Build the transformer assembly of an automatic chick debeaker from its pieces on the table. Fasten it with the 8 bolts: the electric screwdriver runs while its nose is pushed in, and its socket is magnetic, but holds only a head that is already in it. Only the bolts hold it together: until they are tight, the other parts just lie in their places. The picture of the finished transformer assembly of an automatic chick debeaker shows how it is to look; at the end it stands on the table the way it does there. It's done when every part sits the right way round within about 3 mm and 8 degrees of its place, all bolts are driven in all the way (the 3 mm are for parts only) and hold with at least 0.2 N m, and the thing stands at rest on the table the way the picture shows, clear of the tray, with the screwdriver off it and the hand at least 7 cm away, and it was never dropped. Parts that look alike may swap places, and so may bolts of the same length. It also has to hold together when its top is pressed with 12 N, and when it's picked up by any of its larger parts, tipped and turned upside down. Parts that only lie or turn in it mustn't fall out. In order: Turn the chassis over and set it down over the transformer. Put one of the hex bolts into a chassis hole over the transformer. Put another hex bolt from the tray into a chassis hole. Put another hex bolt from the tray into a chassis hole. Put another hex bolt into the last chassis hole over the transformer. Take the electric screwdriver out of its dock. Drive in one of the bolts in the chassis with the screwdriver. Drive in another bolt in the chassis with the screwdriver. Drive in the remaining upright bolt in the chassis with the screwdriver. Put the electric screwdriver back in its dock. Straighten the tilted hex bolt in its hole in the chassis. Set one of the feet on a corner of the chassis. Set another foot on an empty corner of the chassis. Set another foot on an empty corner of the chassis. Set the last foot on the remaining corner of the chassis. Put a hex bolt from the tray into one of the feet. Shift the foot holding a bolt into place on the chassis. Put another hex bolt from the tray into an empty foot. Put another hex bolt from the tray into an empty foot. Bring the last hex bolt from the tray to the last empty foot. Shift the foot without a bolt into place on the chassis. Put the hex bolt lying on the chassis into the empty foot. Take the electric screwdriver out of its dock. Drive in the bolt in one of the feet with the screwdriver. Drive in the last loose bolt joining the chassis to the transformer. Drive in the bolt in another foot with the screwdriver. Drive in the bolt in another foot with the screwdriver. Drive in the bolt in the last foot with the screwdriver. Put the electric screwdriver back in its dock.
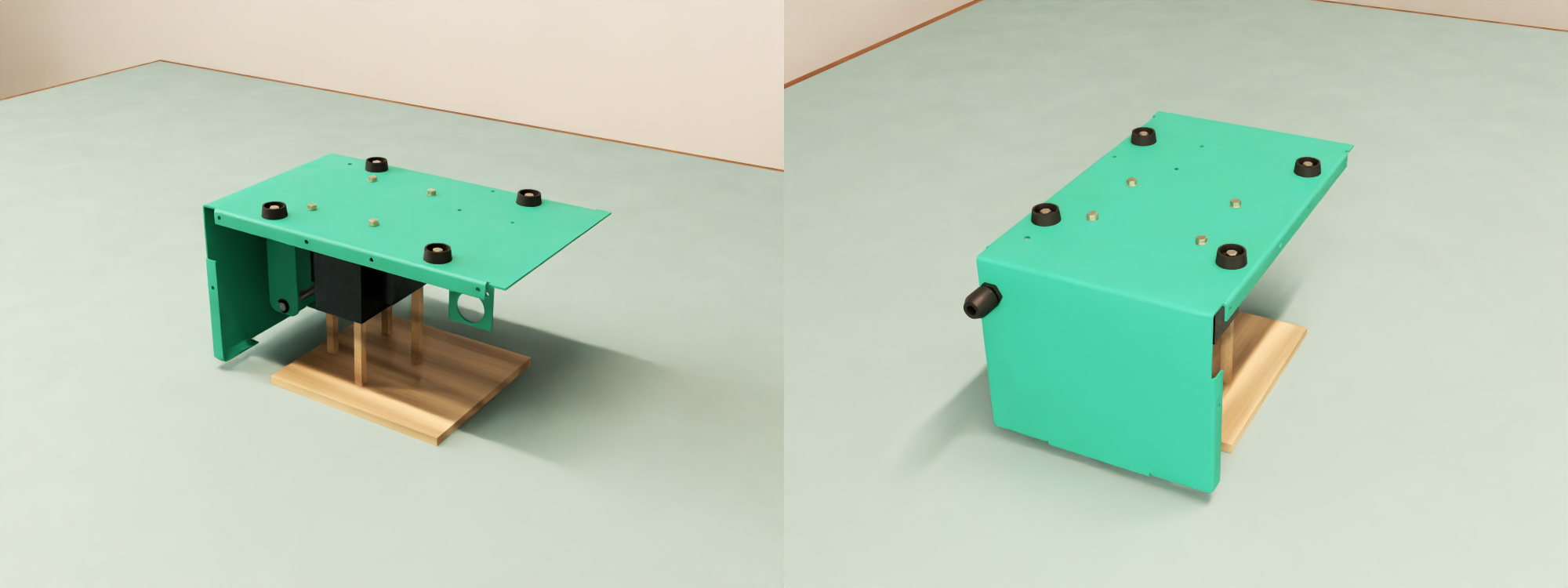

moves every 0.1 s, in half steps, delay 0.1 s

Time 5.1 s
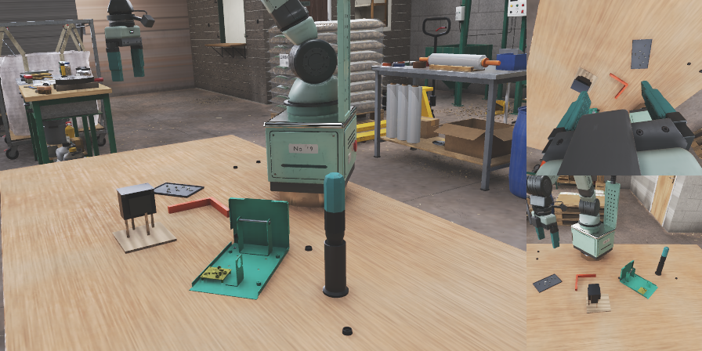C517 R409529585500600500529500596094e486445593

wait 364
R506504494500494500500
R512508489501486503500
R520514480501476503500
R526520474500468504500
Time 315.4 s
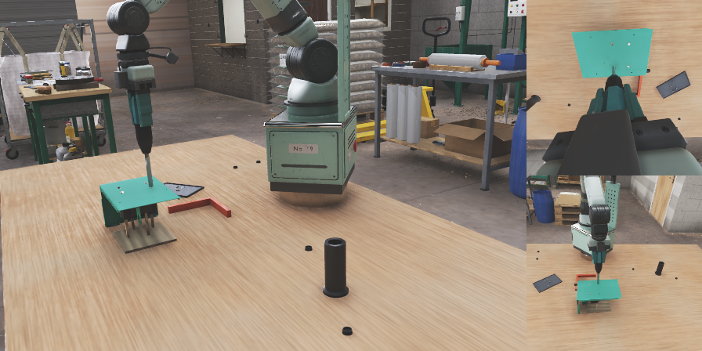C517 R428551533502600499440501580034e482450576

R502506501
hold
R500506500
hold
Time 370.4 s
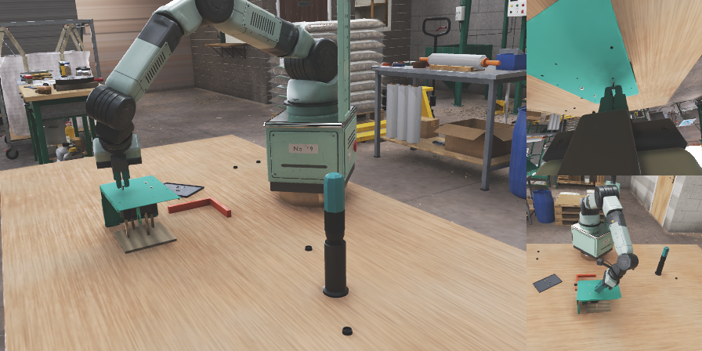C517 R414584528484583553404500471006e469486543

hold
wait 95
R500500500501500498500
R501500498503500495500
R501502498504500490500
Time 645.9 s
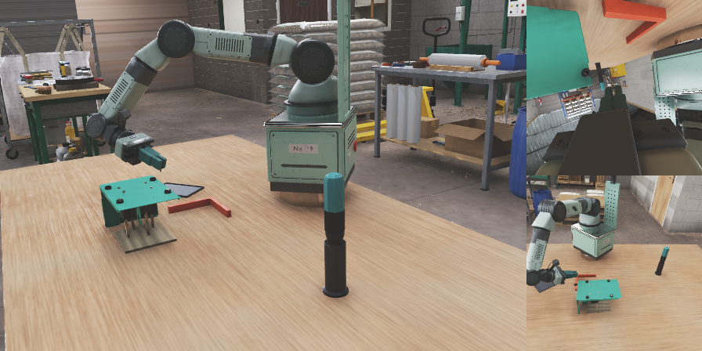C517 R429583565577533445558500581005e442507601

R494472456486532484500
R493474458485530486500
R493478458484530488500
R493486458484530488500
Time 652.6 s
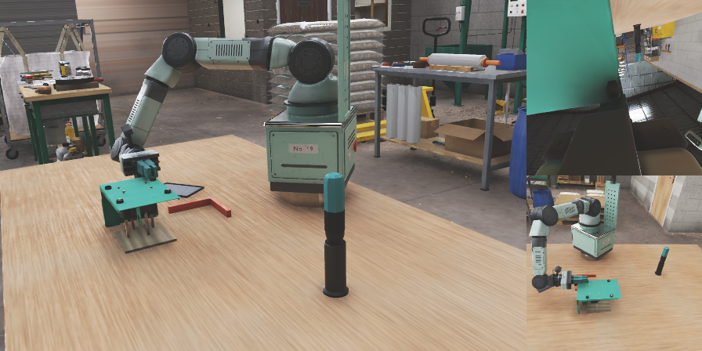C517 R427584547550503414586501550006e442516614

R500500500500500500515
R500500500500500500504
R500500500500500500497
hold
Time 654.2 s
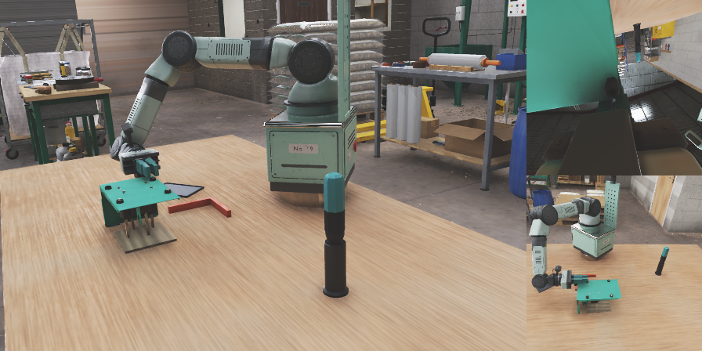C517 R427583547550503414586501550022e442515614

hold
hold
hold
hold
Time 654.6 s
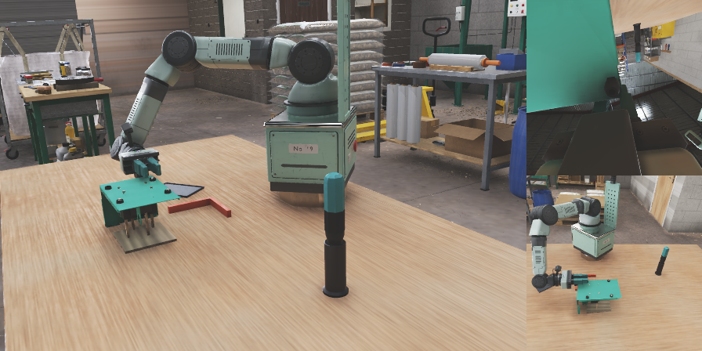C517 R427583547550503414586501550022e442515614

hold
Re503506521
hold
hold
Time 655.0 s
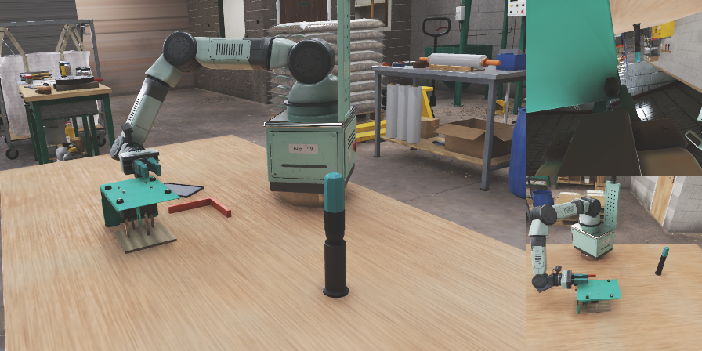C517 R427583547550503414586501550022e443516617

R500500500
hold
hold
hold
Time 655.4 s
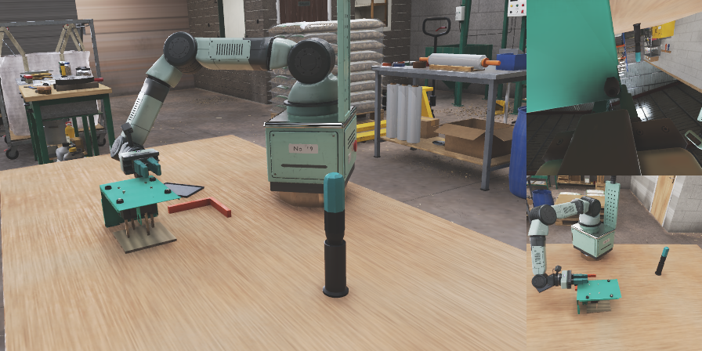C517 R427583547550503414586501550022e443516617

hold
hold
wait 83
R500496500
R500486500
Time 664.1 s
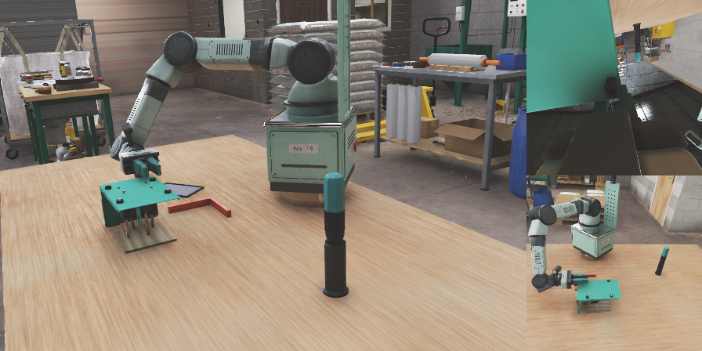C517 R427583547550503414586501550022e443516617

R500476500503502502503
R498470499510502506500
R499476497520504510500
R501492498526506514500
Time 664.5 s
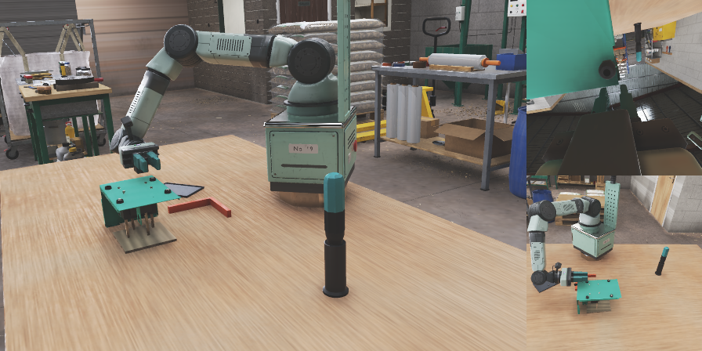C517 R427579547549507413587502550025e444510617

R499504497530508516500
R498508499533508516500
R498510499533506516500
R498508499533506516500
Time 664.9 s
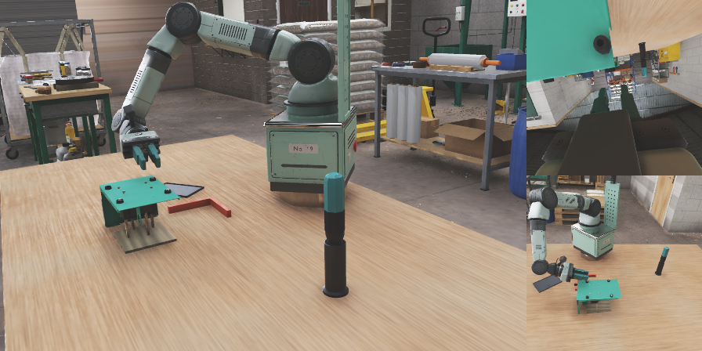C517 R427578547542531415589501545025e447494615

R499508502533508516500
R499508502533508516500
R499506502535508515500
R497504501536508513500
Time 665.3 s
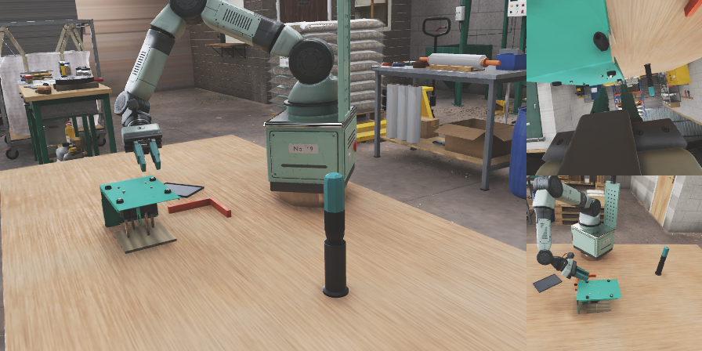C517 R427580547533556424592501540025e452481608

R498504503535508512500
R498504503533506511500
R498502503535506512500
R498500503536508513500
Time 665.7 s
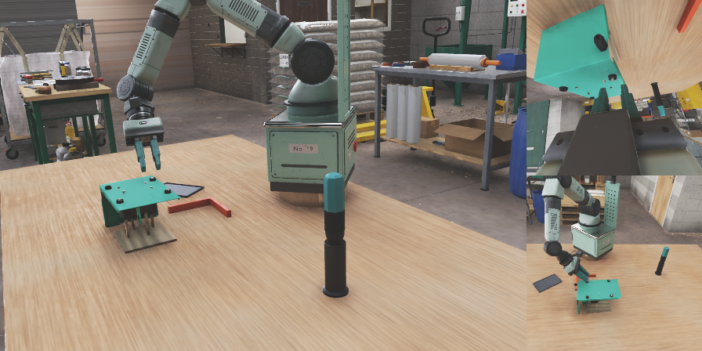C517 R426581547522576440594500535025e458470598

R500500504535508512500
R500500504536508511500
R500498504536508511500
R500496504536508511500
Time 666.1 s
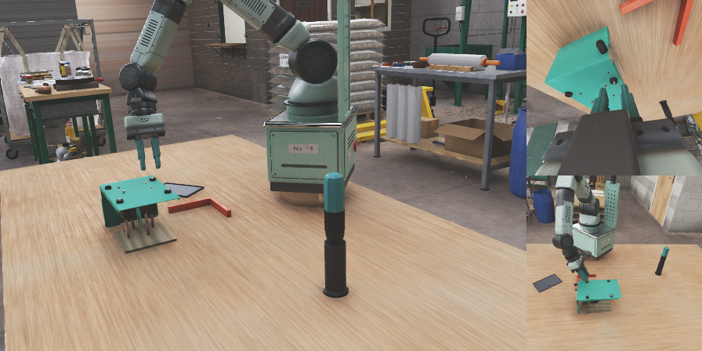C517 R426582548512591461596500530025e466462585

R498494506535508508500
R498496506535506508500
R500502504532506509500
R501516503526506507500
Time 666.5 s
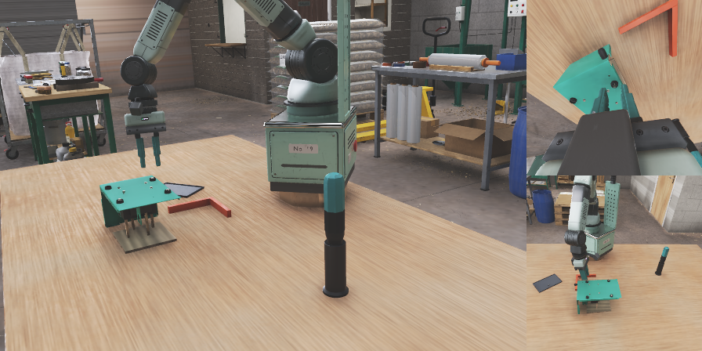C517 R426581550503599489597500524025e476460565

R501526503517504503500
R499526502509500501500
R500520500
R500512500500500500500
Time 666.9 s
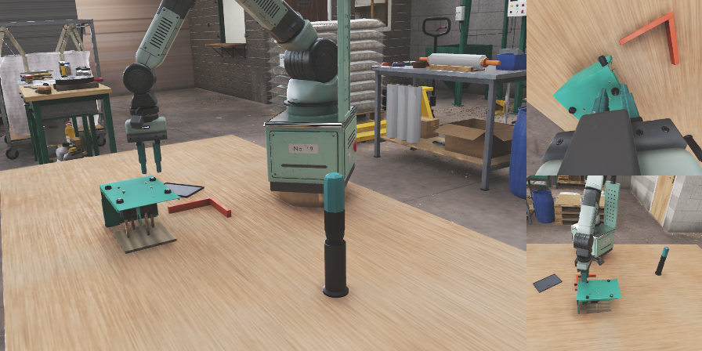C517 R426585550500600500598500521025e476463559

hold
hold
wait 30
R500502500
R500504500
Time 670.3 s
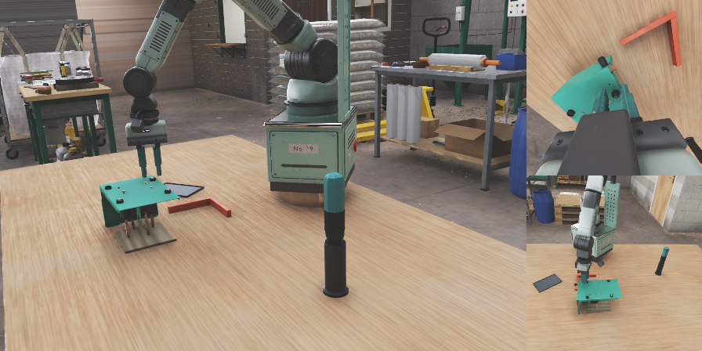C517 R426586550500600500598500521025e475464559

R500506500
R500508500
R500508500
R500506500500500500497
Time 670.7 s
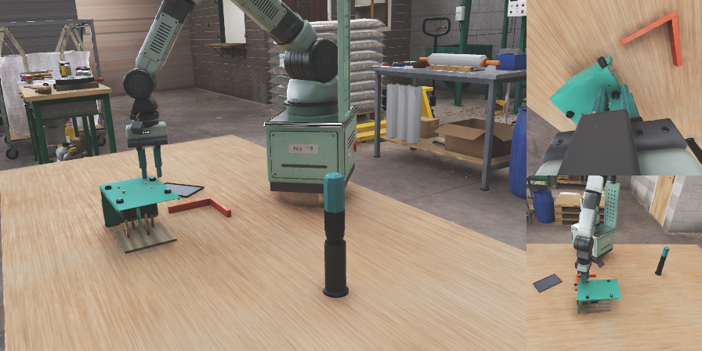C517 R426588550500600500598500521025e474465558

R500504500
hold
hold
R500500500500500500497
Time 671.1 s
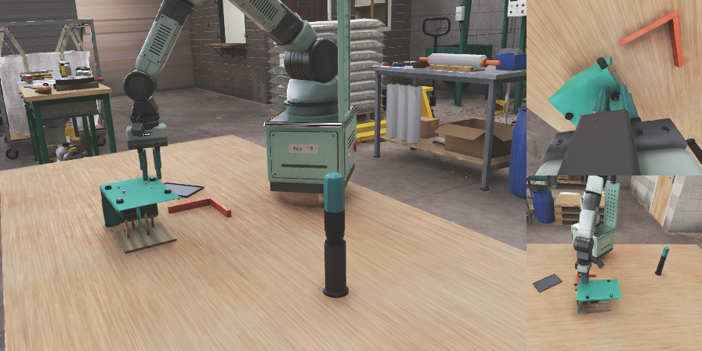C517 R426589550500600500598500521022e474465558

hold
R500500500500500500497
hold
R500500500500500500497
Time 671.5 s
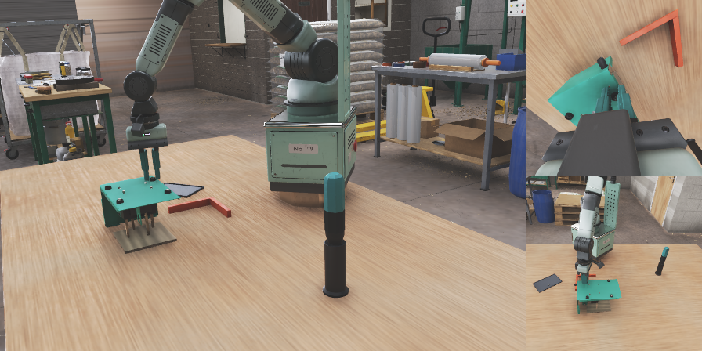C517 R426589550500600500598500521016e474465558

hold
hold
hold
hold
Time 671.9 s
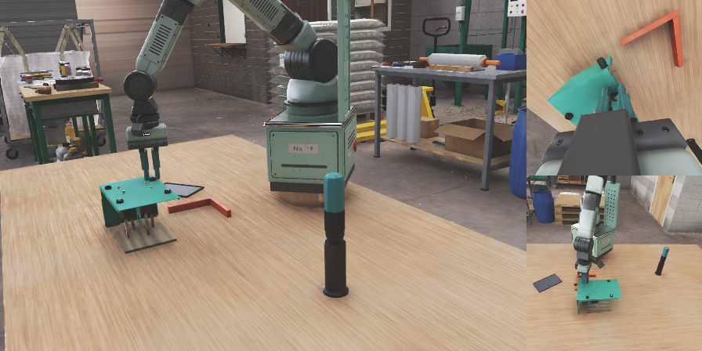C517 R426589550500600500598500521015e474465558

hold
hold
hold
hold
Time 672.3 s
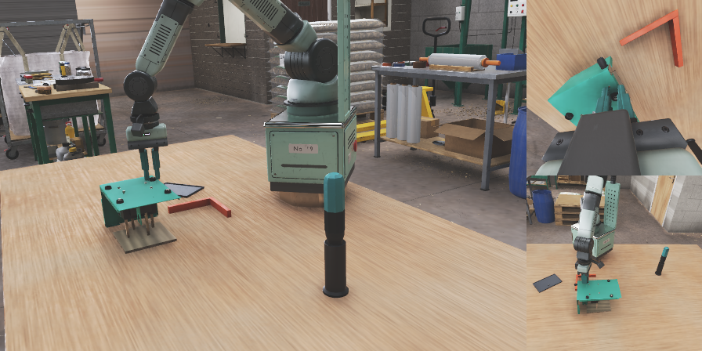C517 R426589550500600500598500521015e474465558

hold
hold
hold
hold
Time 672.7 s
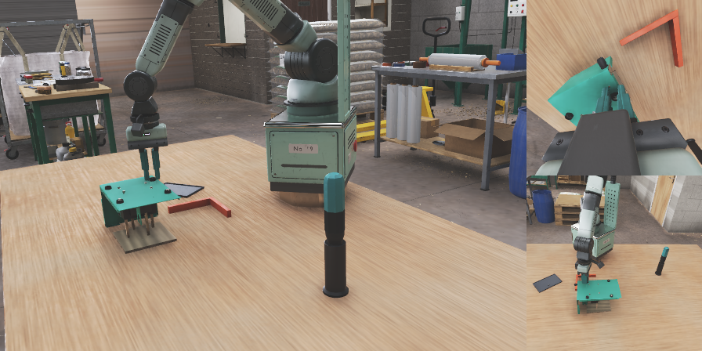C517 R426589550500600500598500521015e474465558

hold
hold
hold
hold
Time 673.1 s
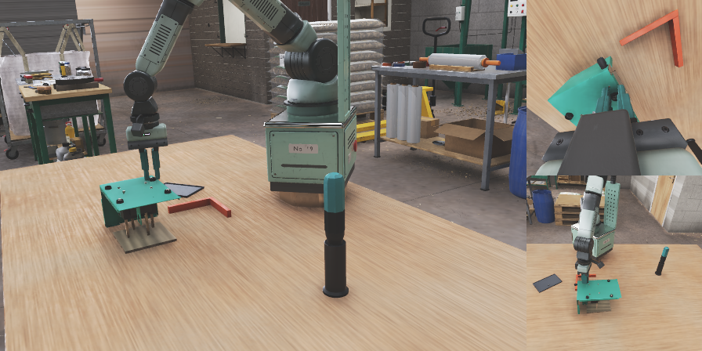C517 R426589550500600500598500521015e474465558

hold
hold
hold
hold
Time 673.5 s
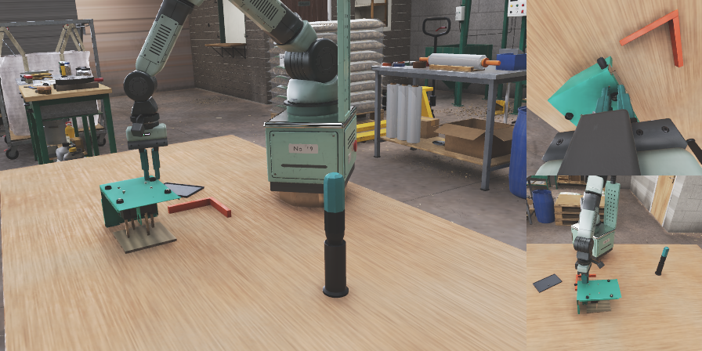C517 R426589550500600500598500521015e474465558

hold
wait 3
R500498500
hold
R500498500
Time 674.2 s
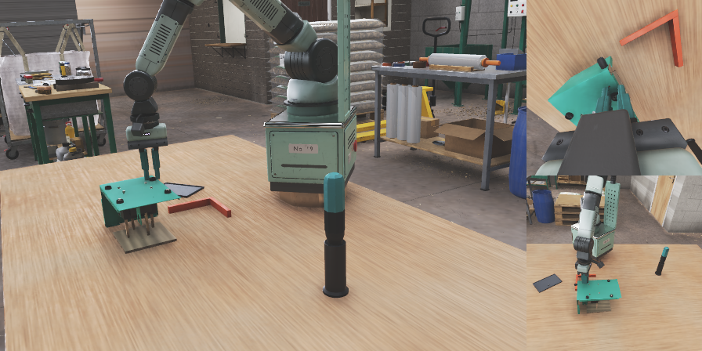C517 R426588550500600500598500521015e474465558

R502498501
R502496501
hold
hold
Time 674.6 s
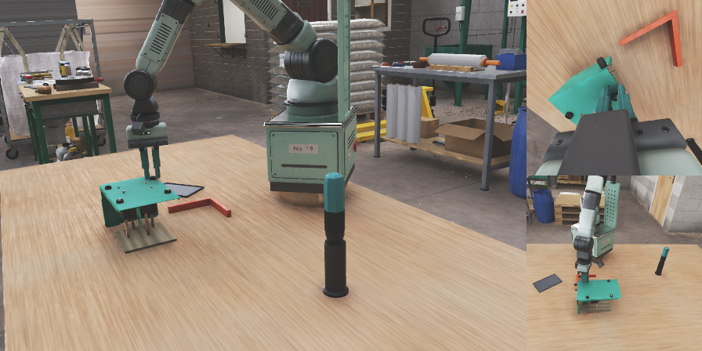C517 R426588550500600500598500521015e475464559

hold
R500498500
hold
hold
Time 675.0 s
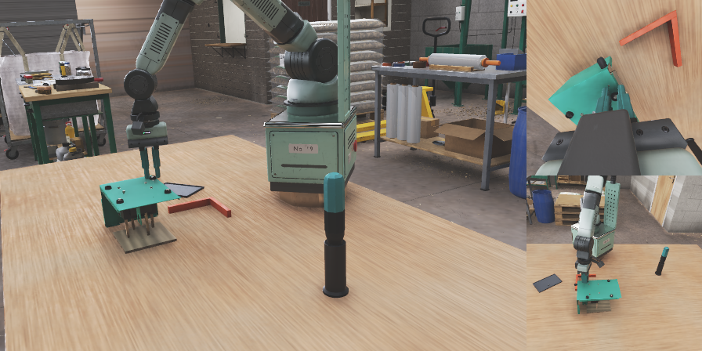C517 R426588550500600500598500521015e475464559

hold
R500502500
hold
R500502500
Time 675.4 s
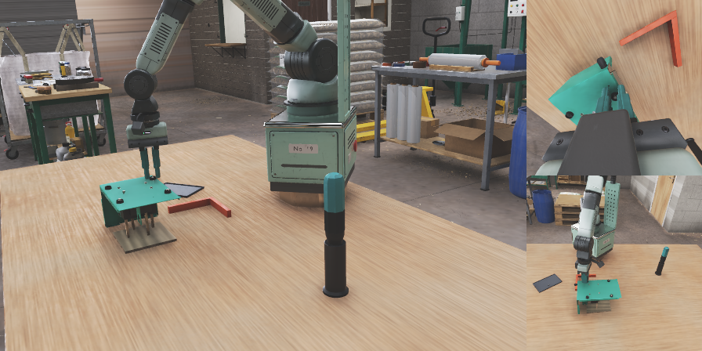C517 R426588550500600500598500521015e475464559

R500504500
hold
R500502500
R500502500
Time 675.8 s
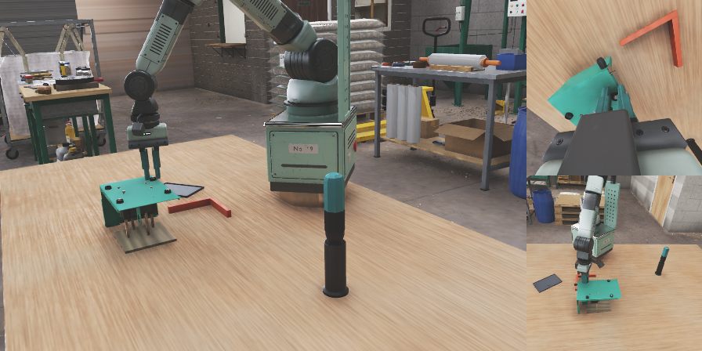C517 R426588550500600500598500521015e474465558

hold
hold
hold
hold
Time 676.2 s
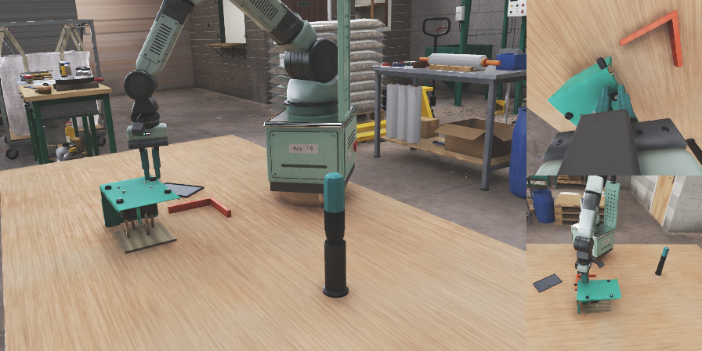C517 R426588550500600500598500521015e474465559

hold
hold
hold
hold
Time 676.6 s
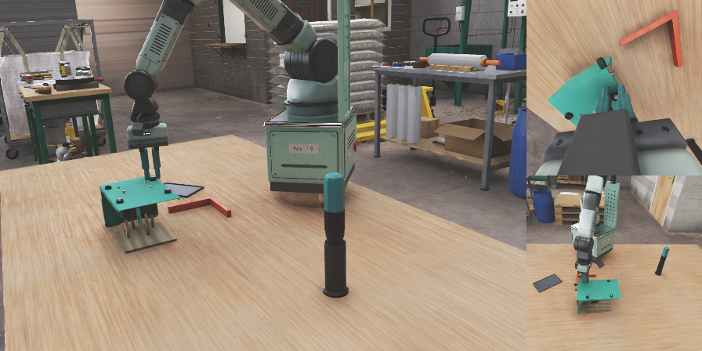C517 R426588550500600500598500521015e474465559

hold
hold
hold
hold
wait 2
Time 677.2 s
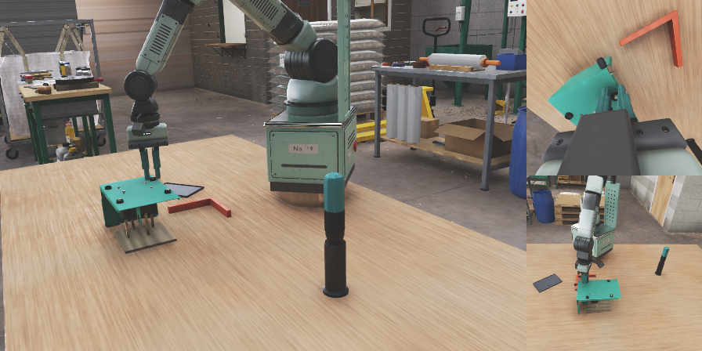C517 R426588550500600500598500521015e474465559

hold
hold
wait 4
R500502500500500500510
hold
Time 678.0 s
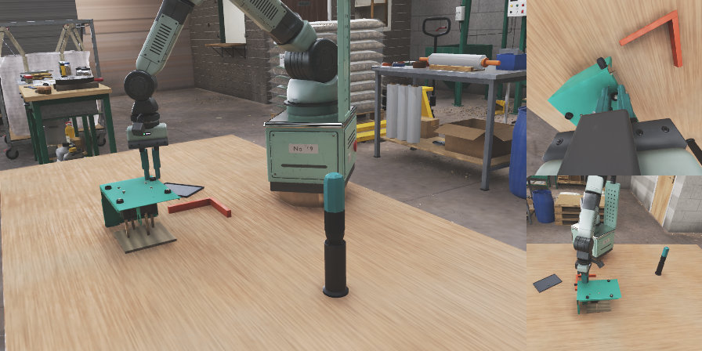C517 R426588550500600500598500521015e474465559

hold
hold
hold
hold
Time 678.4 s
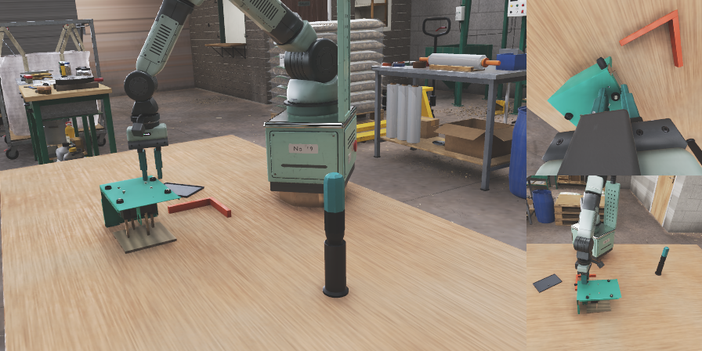C517 R426589550500600500598500521025e474465558

hold
hold
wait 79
R500498500
R500488500
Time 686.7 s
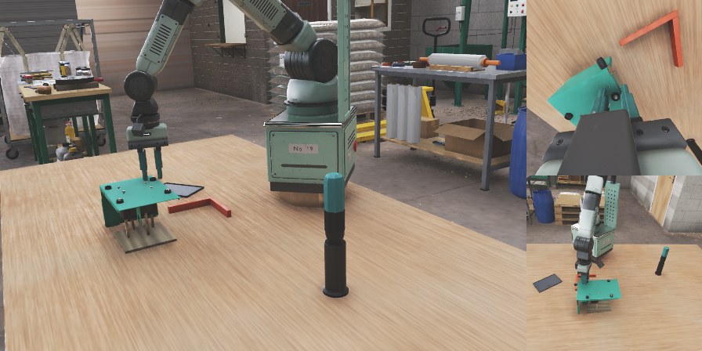C517 R426589550500600500598500521025e474465558

R500476500
R499458502500498500500
R500446504500494500497
R499444513500482500500
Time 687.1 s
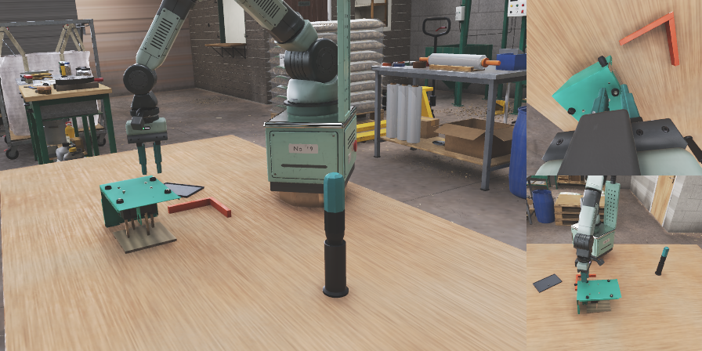C517 R426582551500600500597500522025e478460560

R499452523500470500500
R498468529500464500500
R497484531500464500500
R498494529500462500500
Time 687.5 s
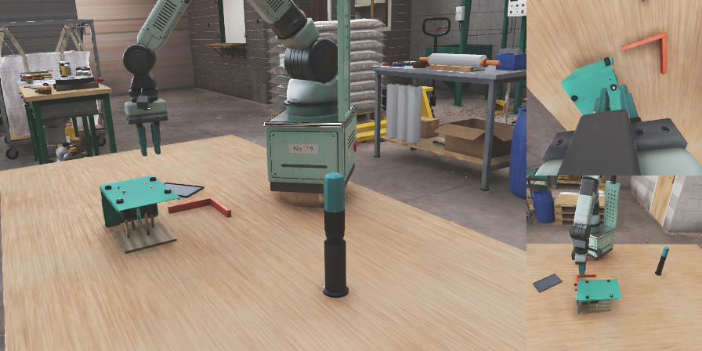C517 R425573556500600500590500544022e481455567

R498500529501462498500
R497502531501462498500
R498502529500462500500
R498502529500464500500
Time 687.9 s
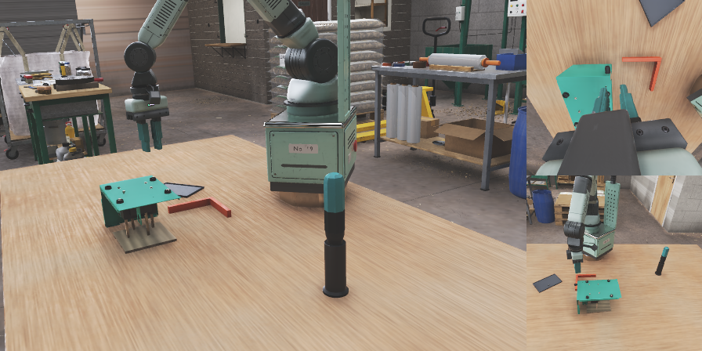C517 R425573561501600500576500565022e479454572

R498500529500464500500
R498500529500462500500
R497500531500462500500
R498500529500464500500
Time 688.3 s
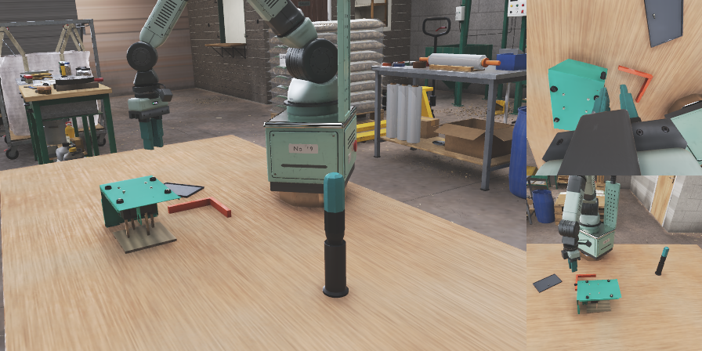C517 R425573568500600500554500584022e478453578

R498500529500462500500
R498498529500462500500
R497498531500462500500
R498500529500464500500
